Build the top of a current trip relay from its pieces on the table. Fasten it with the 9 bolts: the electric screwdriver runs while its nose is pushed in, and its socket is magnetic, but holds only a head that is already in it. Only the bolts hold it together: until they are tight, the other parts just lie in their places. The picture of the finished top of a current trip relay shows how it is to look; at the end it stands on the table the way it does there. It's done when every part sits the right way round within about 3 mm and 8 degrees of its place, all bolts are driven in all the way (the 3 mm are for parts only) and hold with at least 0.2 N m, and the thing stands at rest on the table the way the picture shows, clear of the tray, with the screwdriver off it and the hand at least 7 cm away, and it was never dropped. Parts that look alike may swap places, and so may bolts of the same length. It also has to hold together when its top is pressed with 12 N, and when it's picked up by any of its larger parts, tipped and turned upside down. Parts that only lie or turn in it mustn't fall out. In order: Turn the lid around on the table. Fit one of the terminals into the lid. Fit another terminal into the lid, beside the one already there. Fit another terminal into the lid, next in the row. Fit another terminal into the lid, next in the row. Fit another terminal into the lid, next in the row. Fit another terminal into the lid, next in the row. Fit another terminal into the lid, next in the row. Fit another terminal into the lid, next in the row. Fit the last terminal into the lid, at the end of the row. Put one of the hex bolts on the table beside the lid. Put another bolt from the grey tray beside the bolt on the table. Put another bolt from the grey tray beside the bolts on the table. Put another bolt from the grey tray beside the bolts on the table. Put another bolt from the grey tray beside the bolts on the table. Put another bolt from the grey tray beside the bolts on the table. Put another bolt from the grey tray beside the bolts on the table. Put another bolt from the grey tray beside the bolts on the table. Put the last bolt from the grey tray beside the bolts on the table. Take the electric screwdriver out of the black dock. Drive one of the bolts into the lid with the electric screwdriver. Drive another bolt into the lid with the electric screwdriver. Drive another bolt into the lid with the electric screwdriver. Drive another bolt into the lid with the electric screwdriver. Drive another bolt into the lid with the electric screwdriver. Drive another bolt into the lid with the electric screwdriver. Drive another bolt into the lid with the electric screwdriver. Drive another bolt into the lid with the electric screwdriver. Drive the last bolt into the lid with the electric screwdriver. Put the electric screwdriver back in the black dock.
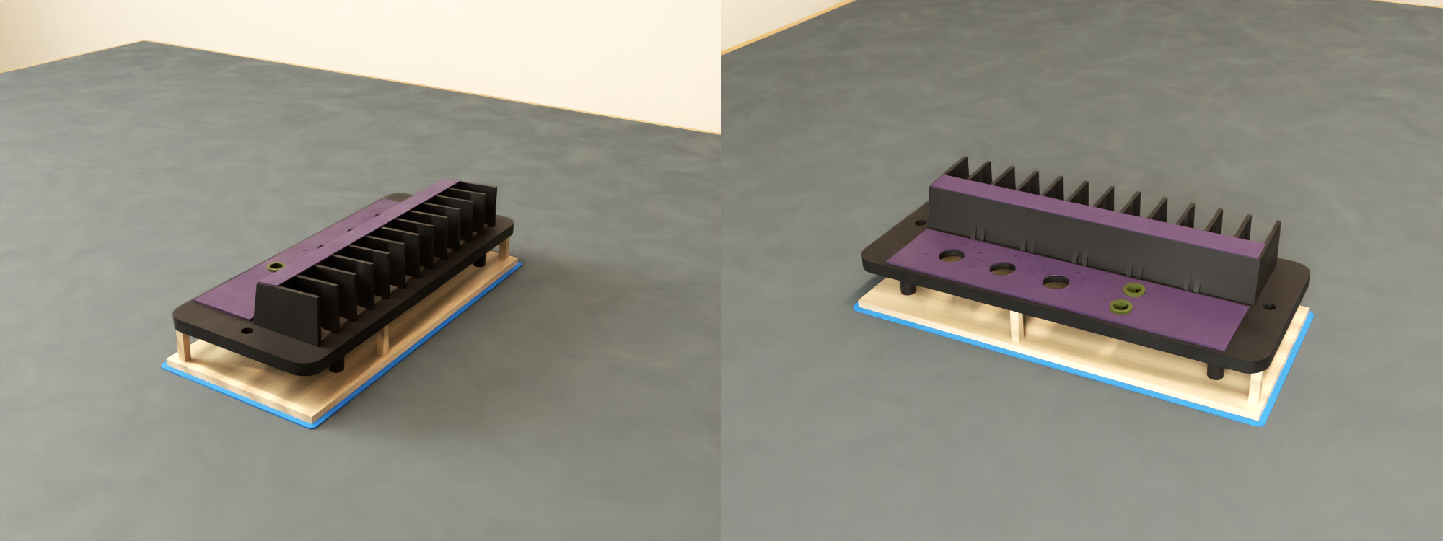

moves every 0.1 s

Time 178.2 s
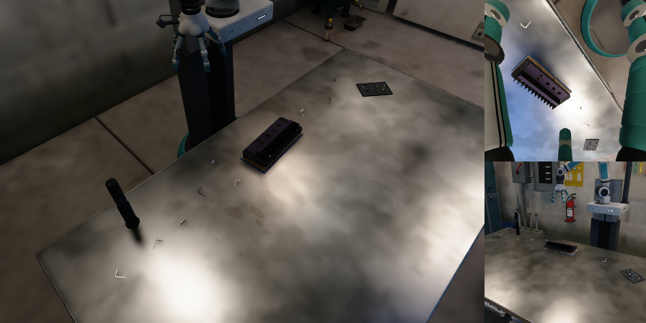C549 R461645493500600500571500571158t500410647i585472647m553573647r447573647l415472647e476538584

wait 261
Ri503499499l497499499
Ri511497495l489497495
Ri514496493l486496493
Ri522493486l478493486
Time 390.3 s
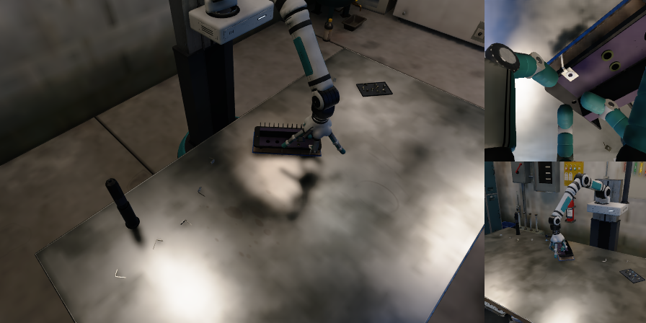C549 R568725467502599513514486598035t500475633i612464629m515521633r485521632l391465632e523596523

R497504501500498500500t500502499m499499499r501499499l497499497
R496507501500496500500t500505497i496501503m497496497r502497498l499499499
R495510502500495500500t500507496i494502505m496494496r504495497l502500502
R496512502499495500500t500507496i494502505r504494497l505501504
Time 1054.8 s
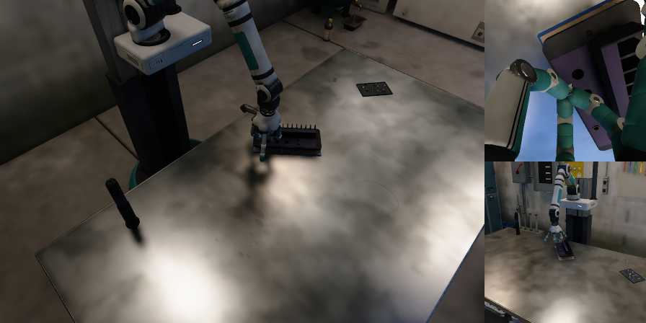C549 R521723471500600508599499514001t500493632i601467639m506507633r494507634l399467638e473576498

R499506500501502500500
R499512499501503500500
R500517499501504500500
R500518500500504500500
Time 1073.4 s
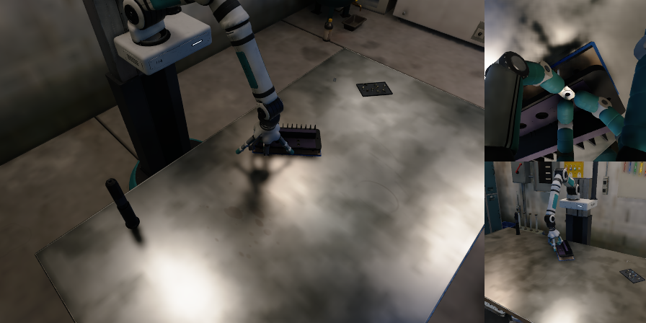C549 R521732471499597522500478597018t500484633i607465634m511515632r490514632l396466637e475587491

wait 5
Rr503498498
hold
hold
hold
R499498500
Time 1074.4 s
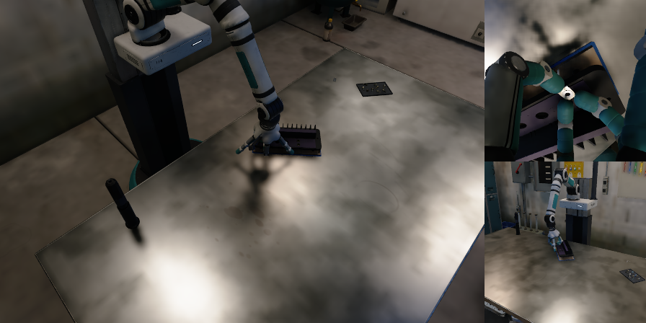C549 R521732471499597522500478597018t500484633i607465634m511515633r490514632l396466637e475587491

R499496500
R498491499
R498486498
R500479499
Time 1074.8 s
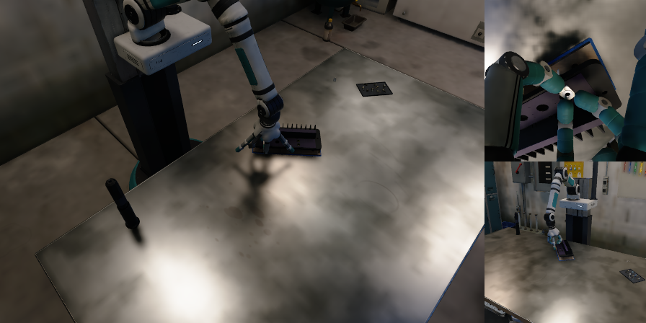C549 R521728470499597522500478597018t500484633i607465634m510515633r490514632l396466637e474585492

R502474501499500500500
R504471506494501500500
R506471513487502501500
R511476521483502501500
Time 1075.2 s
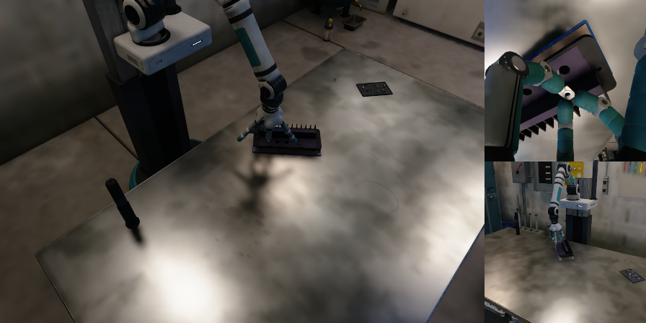C549 R523718472499599513502487599018t500484633i607465634m510515633r490514632l396466637e472575499

R517483526483502501500
R519490529484502501500
R519496530484502501500
R514502531485502501500
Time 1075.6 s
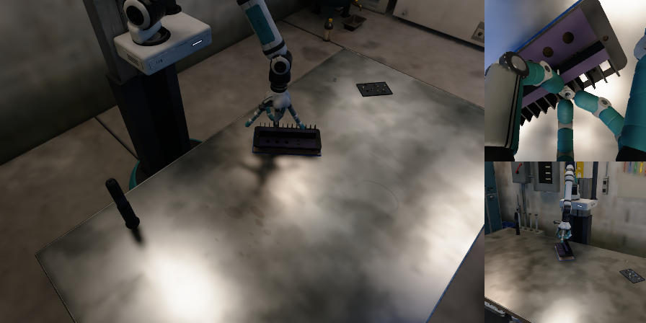C549 R532713485498599486505515599018t500484633i607465634m510515633r490514632l396466637e475569514

R508507531485502501500
R503511526488502500500
R502514520491502500500
R500515511494501500500
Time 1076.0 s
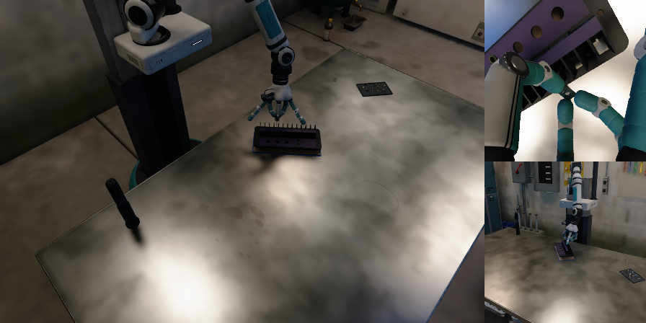C549 R533719495496595470507530595017t500484633i607465634m510514633r490514632l396466637e481572524

R499515504m496497497
R499511500
R499506499
hold
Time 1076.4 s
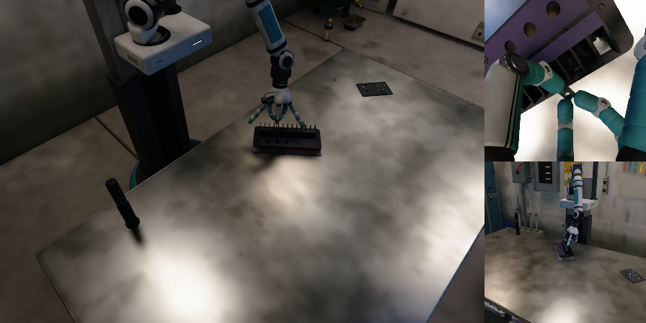C549 R534723495496595469507532595017t500484633i607465634m510515632r490514632l396466637e483576525

hold
hold
hold
hold
Rt500504497
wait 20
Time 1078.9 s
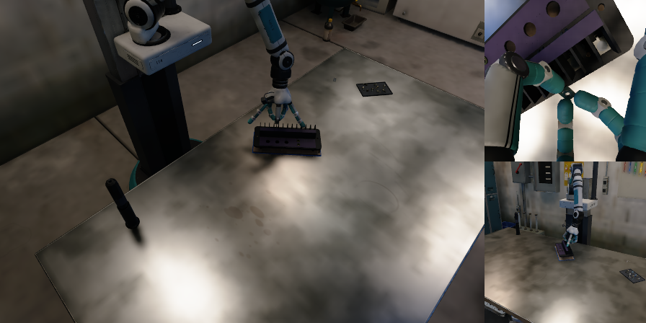C549 R534723495497595469507532595017t500485633i607465634m510515633r490514632l396466637e483576525

Rr503499499
hold
Rr503499498
hold
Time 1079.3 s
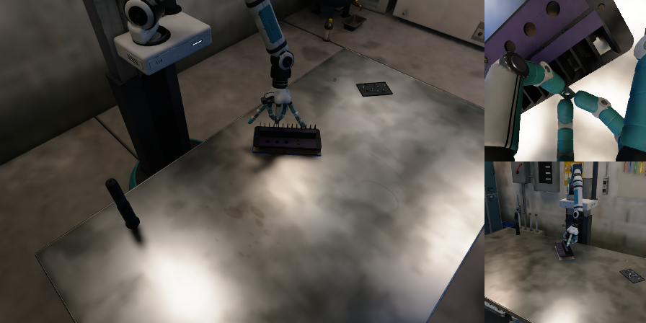C549 R534723495497595469507532595017t500485633i607465634m510515633r490514633l396466637e483576525

hold
hold
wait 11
R498500498500501500500
R498500496t500503498
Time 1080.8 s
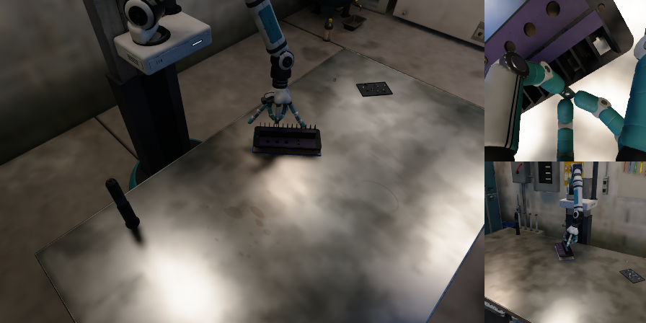C549 R534723495496595469507532595018t500485633i607465634m510515633r490514632l396466637e484576525

R498501496
R498503498
R498504500
R499504500
